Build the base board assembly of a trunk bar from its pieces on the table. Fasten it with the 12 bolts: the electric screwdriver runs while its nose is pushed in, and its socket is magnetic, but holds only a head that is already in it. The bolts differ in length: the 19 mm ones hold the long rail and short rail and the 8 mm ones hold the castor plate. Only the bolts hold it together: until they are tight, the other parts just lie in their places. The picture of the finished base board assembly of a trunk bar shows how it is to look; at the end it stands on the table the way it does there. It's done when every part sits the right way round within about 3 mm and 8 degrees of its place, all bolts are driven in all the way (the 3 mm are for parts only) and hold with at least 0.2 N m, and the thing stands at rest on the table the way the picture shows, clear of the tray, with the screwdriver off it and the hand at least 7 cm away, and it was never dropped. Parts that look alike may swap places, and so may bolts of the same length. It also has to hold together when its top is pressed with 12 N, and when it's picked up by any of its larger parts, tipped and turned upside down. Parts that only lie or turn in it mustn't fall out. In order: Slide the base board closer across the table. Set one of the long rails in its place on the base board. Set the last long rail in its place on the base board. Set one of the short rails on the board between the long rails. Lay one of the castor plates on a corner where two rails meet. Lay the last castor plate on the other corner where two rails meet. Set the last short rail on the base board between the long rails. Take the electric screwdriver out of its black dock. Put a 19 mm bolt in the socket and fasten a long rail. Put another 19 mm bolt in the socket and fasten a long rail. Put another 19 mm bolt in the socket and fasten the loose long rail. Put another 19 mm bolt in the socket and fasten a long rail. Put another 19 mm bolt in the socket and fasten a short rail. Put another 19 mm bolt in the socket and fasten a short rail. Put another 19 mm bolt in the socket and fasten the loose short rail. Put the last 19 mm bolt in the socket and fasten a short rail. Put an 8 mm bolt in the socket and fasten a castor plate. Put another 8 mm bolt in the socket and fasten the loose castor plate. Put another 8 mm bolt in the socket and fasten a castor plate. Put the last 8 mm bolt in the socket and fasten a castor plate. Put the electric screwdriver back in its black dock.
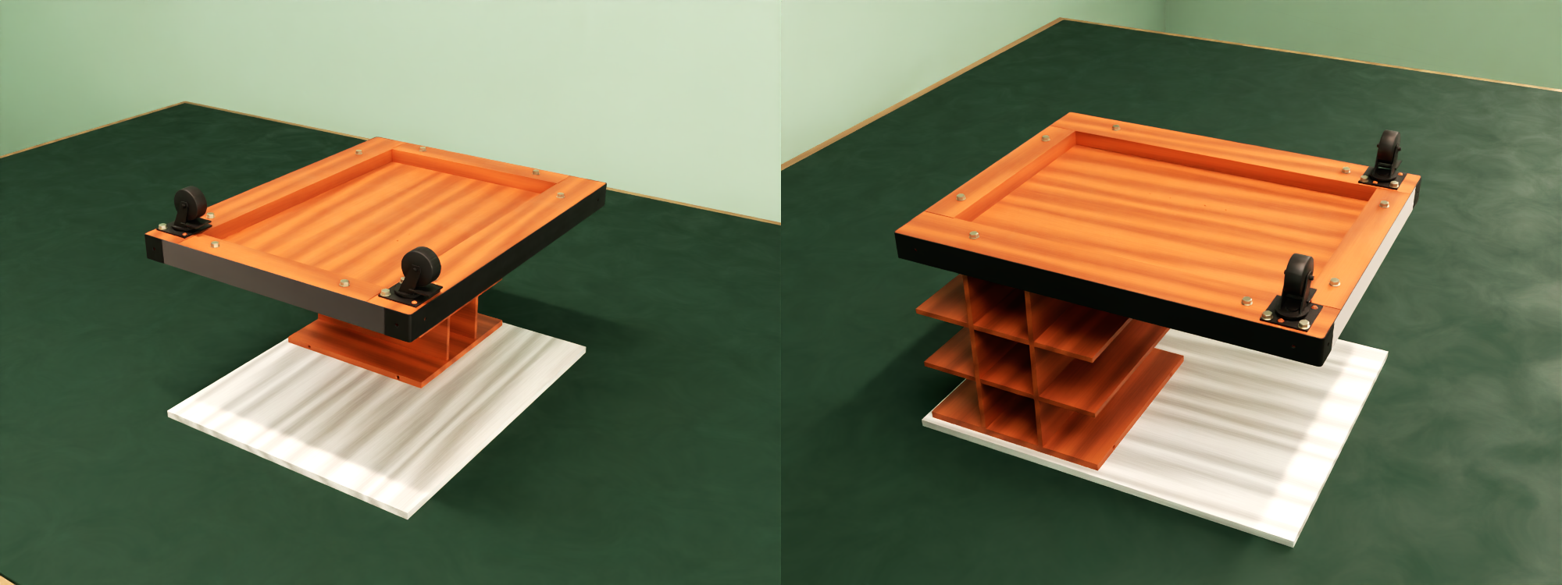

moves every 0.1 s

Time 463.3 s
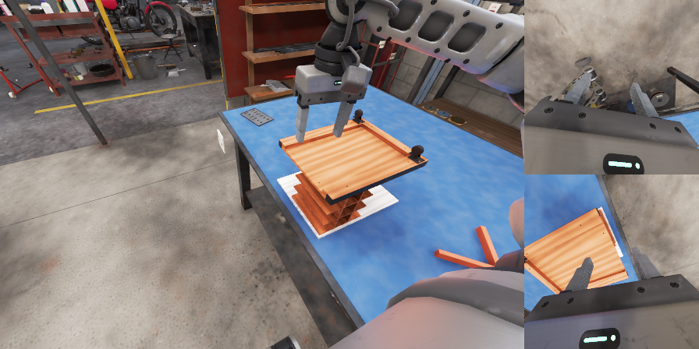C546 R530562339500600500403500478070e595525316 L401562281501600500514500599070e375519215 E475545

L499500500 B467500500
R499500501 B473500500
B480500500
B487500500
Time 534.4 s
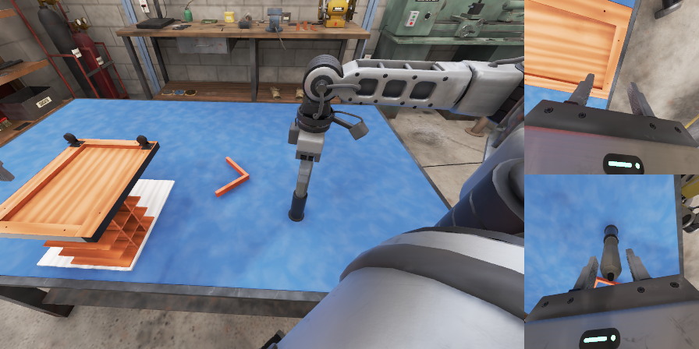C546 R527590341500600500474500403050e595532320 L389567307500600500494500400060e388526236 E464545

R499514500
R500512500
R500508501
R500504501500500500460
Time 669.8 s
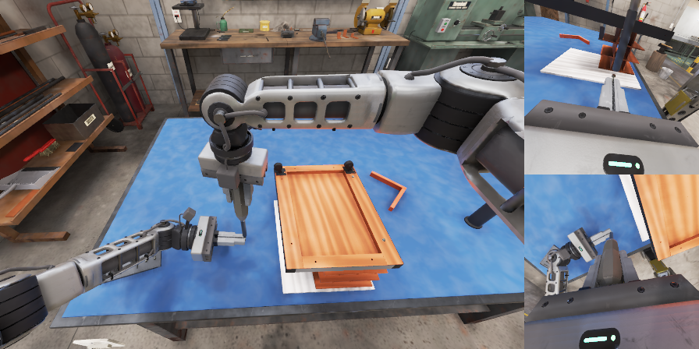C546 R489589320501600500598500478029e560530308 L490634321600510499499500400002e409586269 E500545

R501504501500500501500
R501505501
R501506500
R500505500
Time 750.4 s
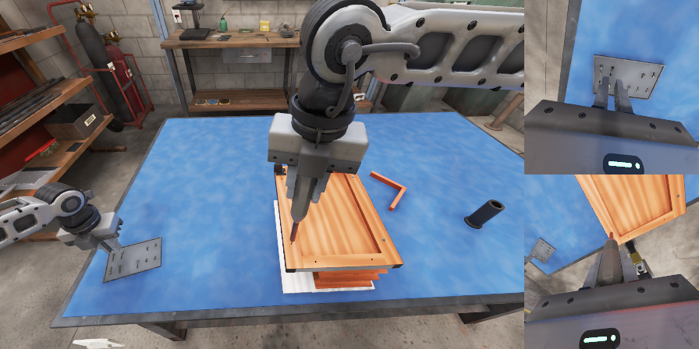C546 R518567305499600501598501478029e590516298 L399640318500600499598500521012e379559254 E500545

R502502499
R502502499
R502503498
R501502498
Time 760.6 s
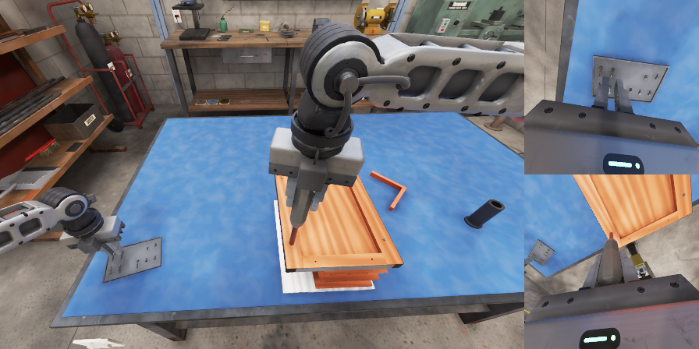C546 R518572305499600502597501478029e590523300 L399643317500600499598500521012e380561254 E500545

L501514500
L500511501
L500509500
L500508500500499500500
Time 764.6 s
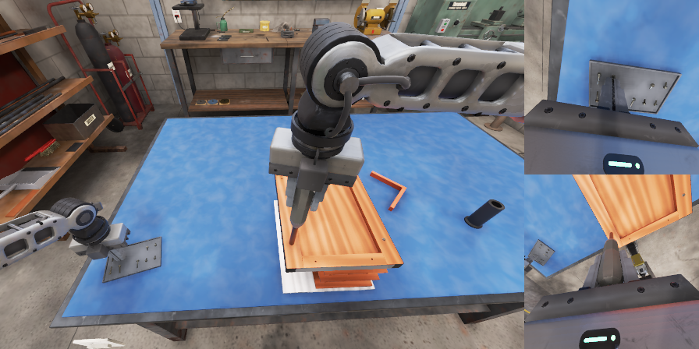C546 R518572305499600502597502477029e590523300 L399651317500600499598500522002e382565255 E500545

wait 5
L501496501
L501488501500499500500
L505480502500493498500
L512476501499484495500
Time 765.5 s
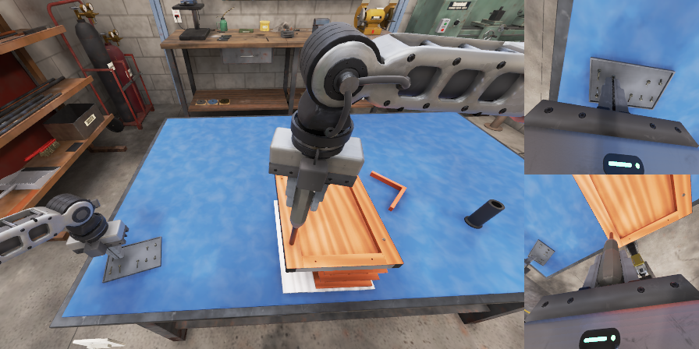C546 R518572305499600502597501477029e590523300 L400647317501600499597499526002e380563254 E500545

L520479502498475491500
L523488503497468489500
L526495503495464488500
L528499503494463488500
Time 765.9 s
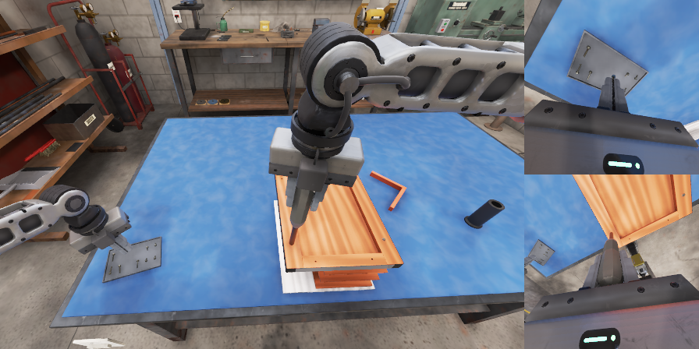C546 R518572305499600502597502477029e590523300 L407641318514599499580489559002e380562254 E500545

L528500502492463488500
L528500501490464488500
L527500501489464488500
L526500501487465488500
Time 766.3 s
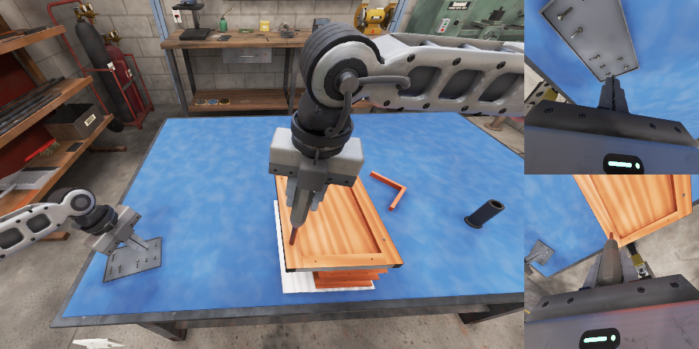C546 R518572305499600502597501477029e590523300 L421640319534594499529490595002e382566253 E500545

L525499501486466487500
L525498501484466488500
L527497501482467488500
L528496502481468488500e505507502
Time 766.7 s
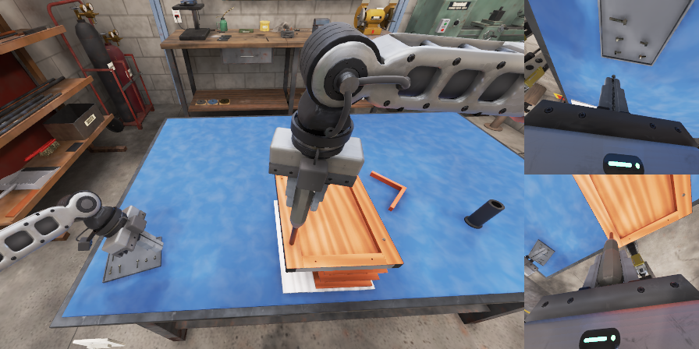C546 R518572305499600502597501477029e590523300 L432639319551586499480513597002e384570253 E500545

L528497502480469488500
L527499502478469488500
L527500501476470487500
L527499501475472487500
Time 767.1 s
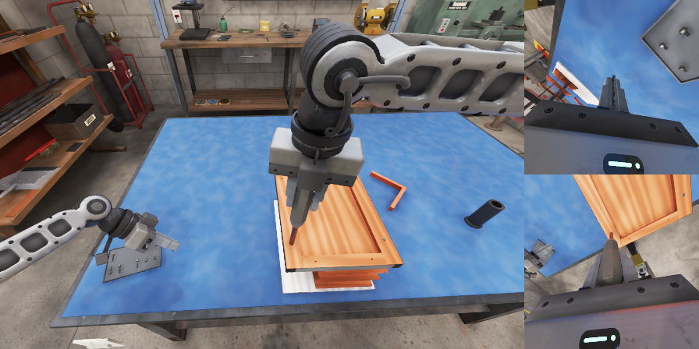C546 R518572305499600502597501477029e590523300 L444638319566576500446547569002e387574254 E500545

R500501500 L527498501475473488500
R499493501 L526498501473474488500
R499484502499500499500 L526498501472476488500
R499476502 L526497501471477488500
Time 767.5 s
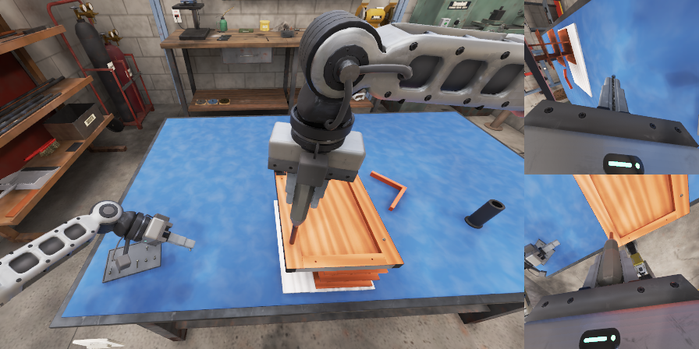C546 R518569305500600501597501477029e589522299 L455637319578562500439576521002e391579254 E500545

R496469503 L526497501470478488500
R490465506 L526498502469479488500
R480472512 L527498503468481488500e513509507
R467487519 L527497503467483488500
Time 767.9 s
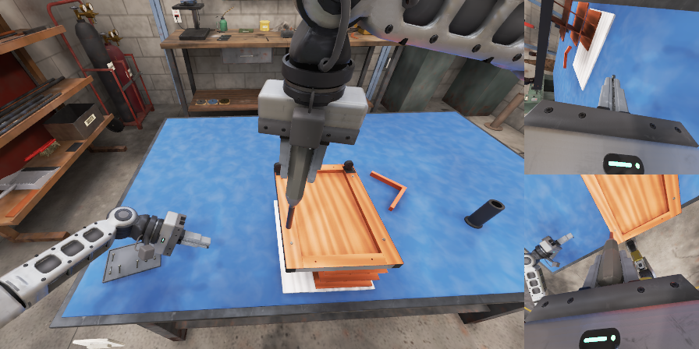C546 R513557308500600501597500477029e584515301 L466636320588548500455583467002e397584256 E500545

R458499523 L525497502466484488500
R456503524 L524497501466485488500
R460512521 L524497501465487488500
R467526517 L525497502464489488500
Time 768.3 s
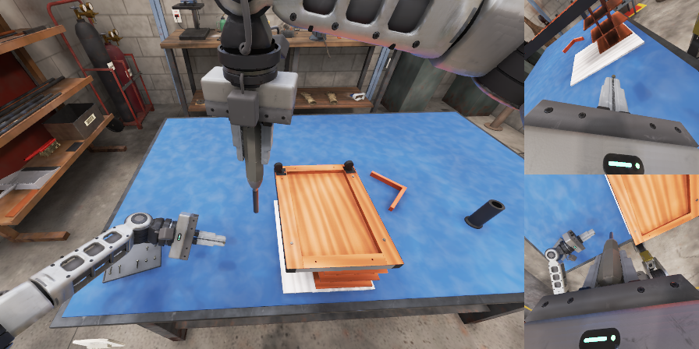C546 R496558318500600500597500477029e566515306 L477635321595531500480559422002e403588259 E500545

R478540512e480517505 L525496502464490488500
R489549506 L524497500464492488500
R497549502 L521497499468494489500e516505507
R501543500 L517498500476496492500
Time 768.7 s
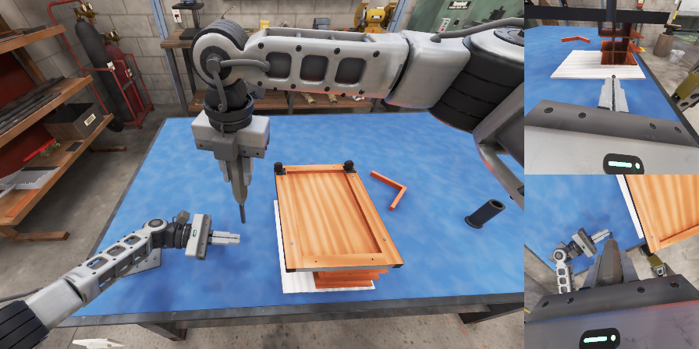C546 R490577321500600501597500478029e561524307 L487634321599514499497514401002e411592262 E500545

R501533500 L511499501485498495500
R500522499
R499512499
L499500499500500500500
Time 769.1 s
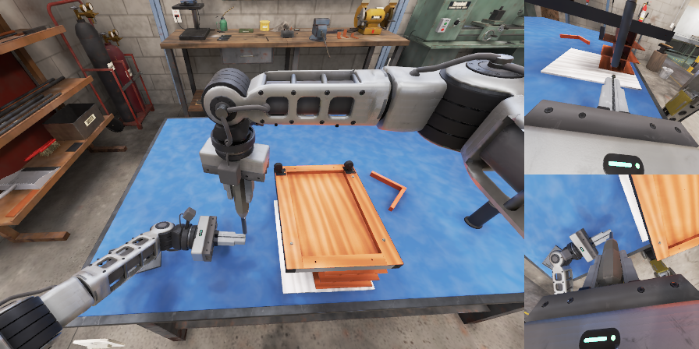C546 R490588321500600501597500477029e561530308 L490634321600510499499500400002e413593263 E500545

hold
hold
L500500500
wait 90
R499501499
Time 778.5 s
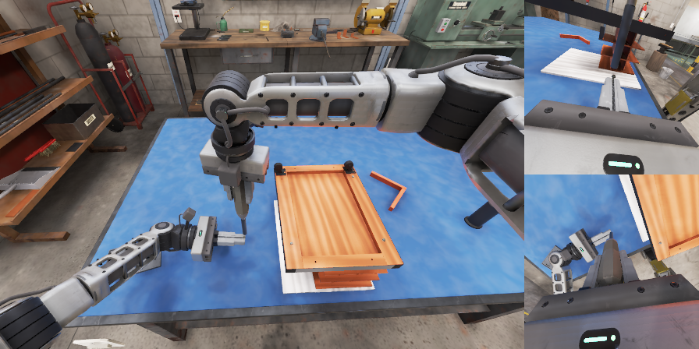C546 R490588321500600501597500477029e561530308 L490634321600510499499500400002e413593263 E500545

R497505499
R496507498
R498506499
R499505499
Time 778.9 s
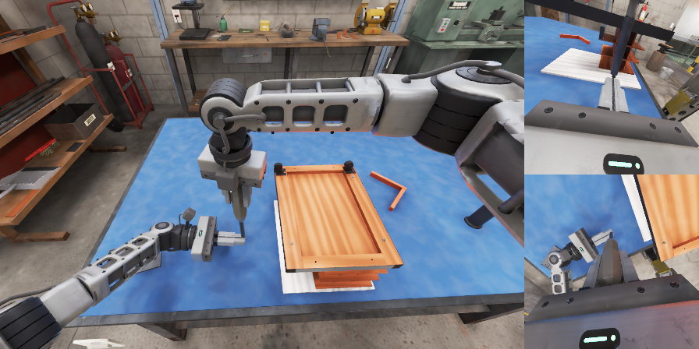C546 R489590320500600501597500477029e560531308 L490634321600510499499500400002e413593263 E500545

R500506500
R500506500
R499506500
R499505499
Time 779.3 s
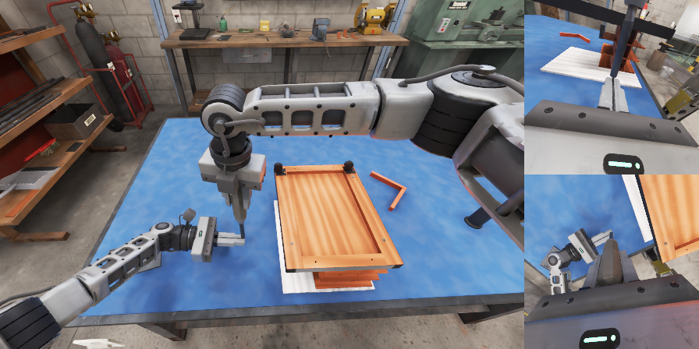C546 R488593320500600501597500477029e559532308 L489635321599511500500500400002e413593263 E500545

R499506499
R500506499
R500505499
R499503498
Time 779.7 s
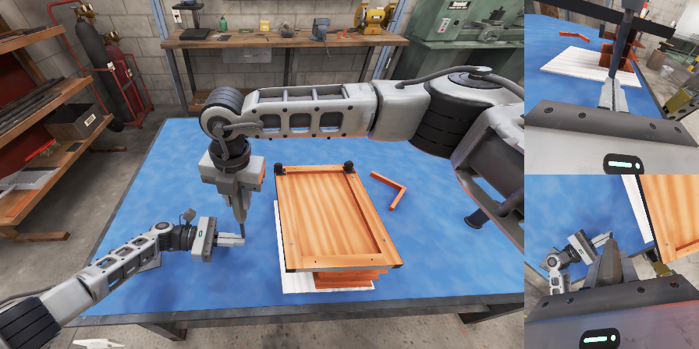C546 R488593321501600502597500477029e559532308 L489635321599511499499500400002e413593263 E500545

R499500498
R499497499
R500496500
R500498500
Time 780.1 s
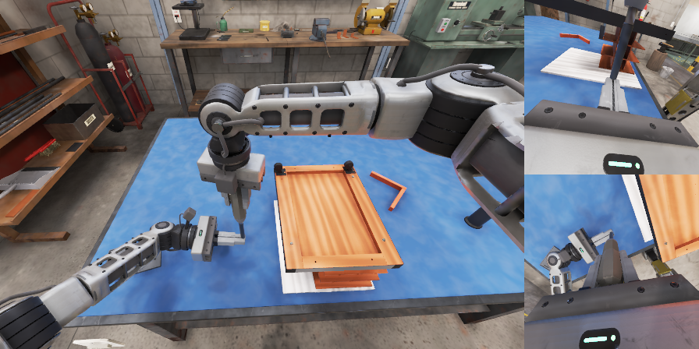C546 R488592320500600501597500477029e559532308 L490634321599510499499500400001e413593263 E500545

R499499500
hold
hold
hold
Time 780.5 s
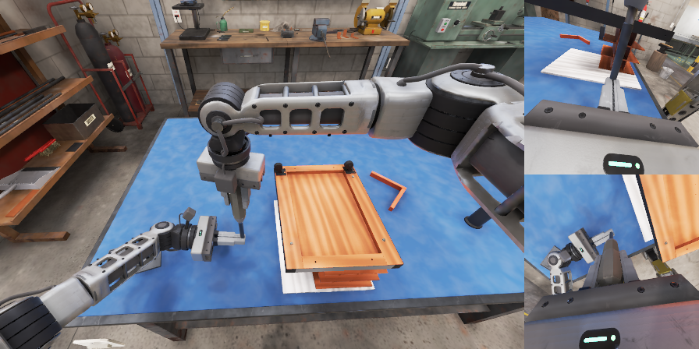C546 R488592321500600501597500477029e559532308 L490634321600510499499500400001e413593263 E500545

hold
hold
hold
L500500500500500500514
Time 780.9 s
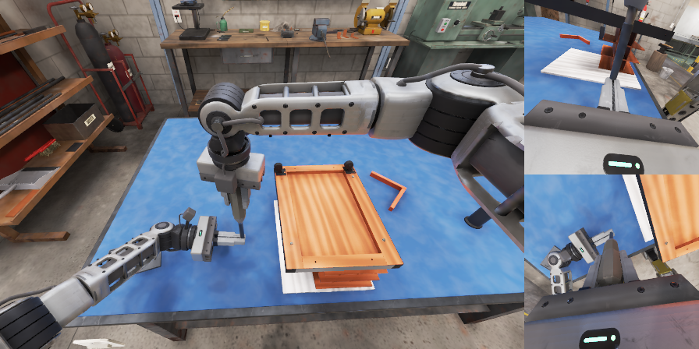C546 R488592320500600501597500477029e559532308 L490634321600510499499500400002e413593263 E500545

L500500500500500500510
hold
hold
hold
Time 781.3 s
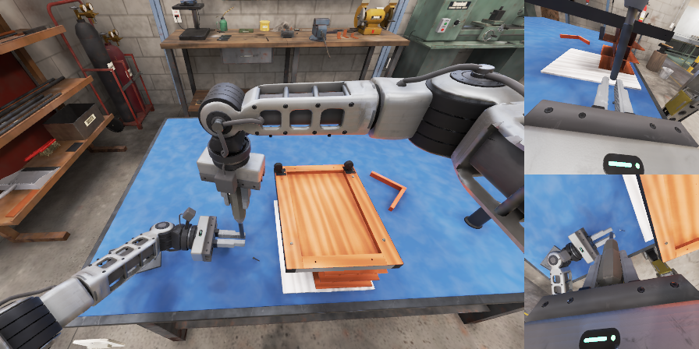C546 R488592320500600501597500477029e559532308 L490634321600510499499500400012e413593263 E500545

hold
hold
hold
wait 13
R500497500 L498500500
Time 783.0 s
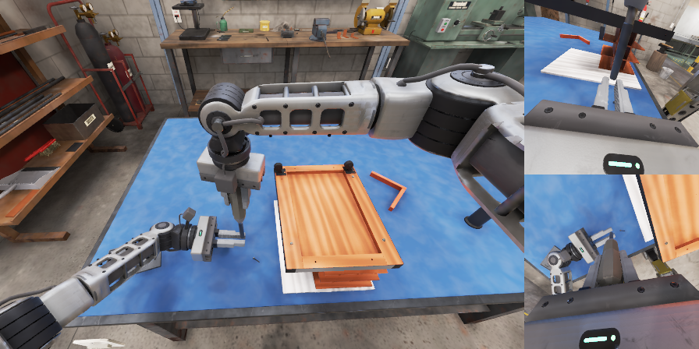C546 R488592321500600501597500477029e559532308 L490634321600510499499500400012e413593263 E500545

R499491500 L490498499501500501500
R498483501 L480497499504500502500
R497478501 L471498498513502504500
R498473500 L467500498523504507500
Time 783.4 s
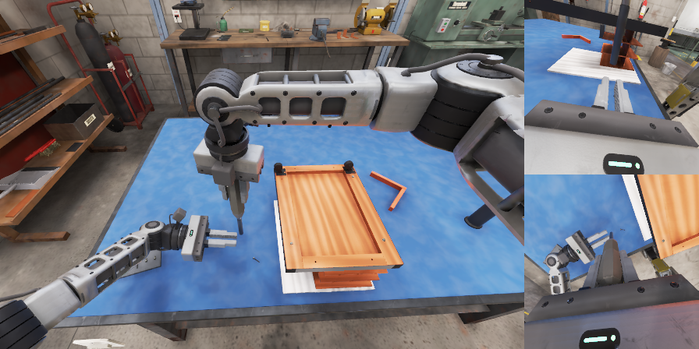C546 R487586321500600501597500477029e558529308 L482633321599513499498509400012e409591261 E500545

R499465499 L471500497530505510500
R498456499 L478500496534507511500
R499453499 L482500497535509512500
R501454502 L482500498535511512500e483489495
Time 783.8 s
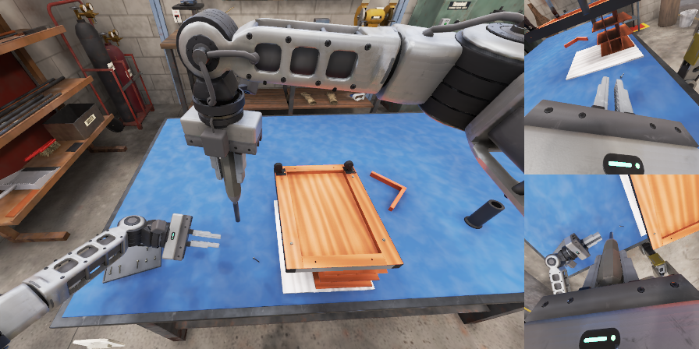C546 R487572320500600501597500478029e557520307 L473633320596526500487547413012e401587257 E500545

R507458509 L481502497534512512500
R513465517 L481502497533513512500
R521480526 L481502497533515512500
R527494533 L482502498532517512500
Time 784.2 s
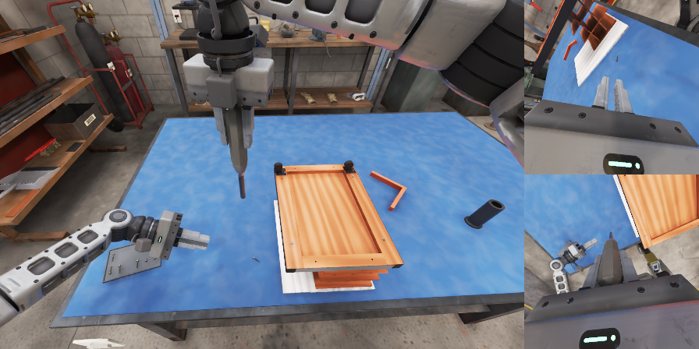C546 R492555327500600501597501478029e560514306 L464633319589545500459580456012e395583254 E500545

R530501538 L482502497531518512500
R531501539 L482501497530520512500
R532501538 L481501497530521512500
R531501536 L480500498529522512500
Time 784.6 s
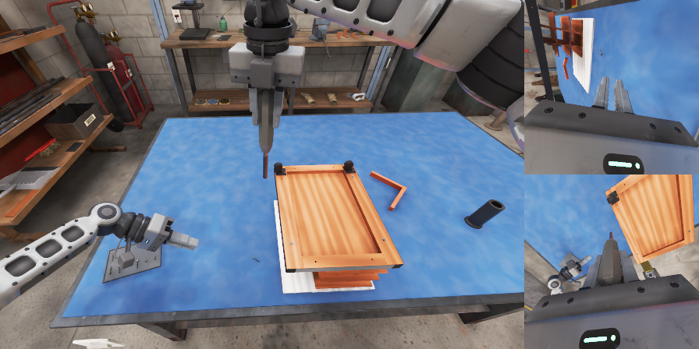C546 R505556343500600501597500477029e565515306 L456634318580560500440580509012e390578252 E500545

R526501531 L480501497527523512500e489486499
R519500524 L481500497526525512500
R513500517 L482500496526526512500
R509500510 L482500496525527512500
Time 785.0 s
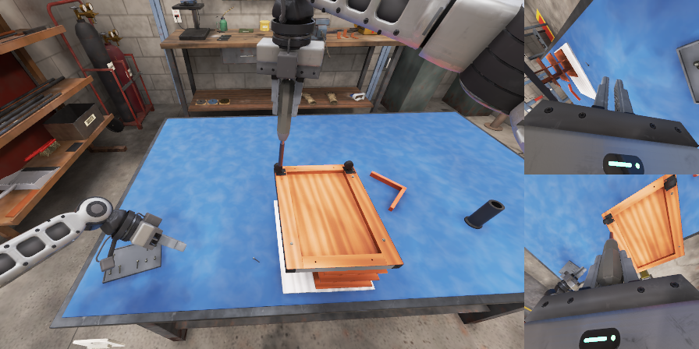C546 R514556353500600501597501477029e566516306 L448634316569572500439559553012e386573251 E500545

R504499505 L481500496523528512500
L480500496521529512500
L480500497520530512500
L480500497519531512500
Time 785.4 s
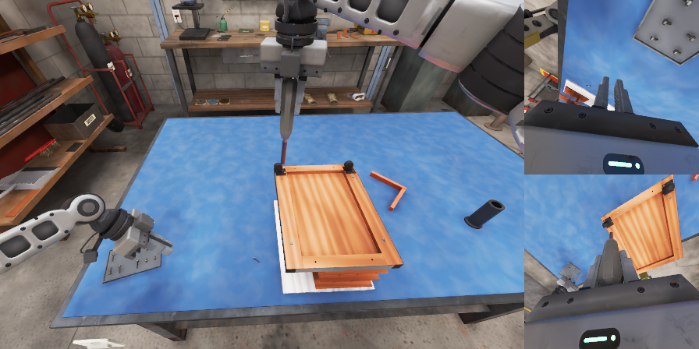C546 R515557355500600501597500477029e566516306 L440634315556583500462525589012e383569251 E500545

R500499499 L481499497518532512500
L481499497516533512500
L481500497514533512500
L480500497513533512500
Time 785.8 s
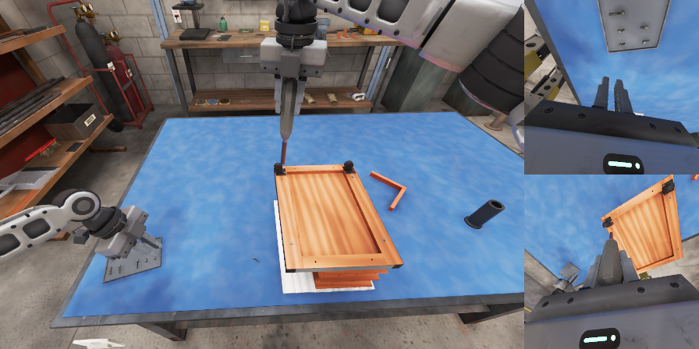C546 R515557355500600501597500477029e566516306 L431634314538593499513496599012e380565251 E500545

L480500497512534512500
L480500498510535512500
L480500498509536512500
L480500497507536512500
